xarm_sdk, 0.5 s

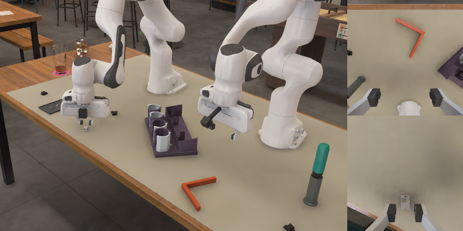R 603 -266 31, 1 0 -100, -67 74 0, 29. L 512 390 231, 0 0 -100, 0 -100 0, 80. Camera 1479 1068 888, -65 -61 -46, -70 72 4
right.set_servo_cartesian([602.8, -265.9, 31.3, -179.8, 0.3, -138.0])
right.set_gripper_position(308)
left.set_servo_cartesian([511.8, 390.4, 231.0, 180.0, 0.0, 0.0])
left.set_gripper_position(850)

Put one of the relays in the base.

right.set_servo_cartesian([602.7, -265.9, 18.4, -179.7, 0.3, -137.9])
left.set_servo_cartesian([511.7, 390.2, 231.3, 180.0, 0.0, -0.1])
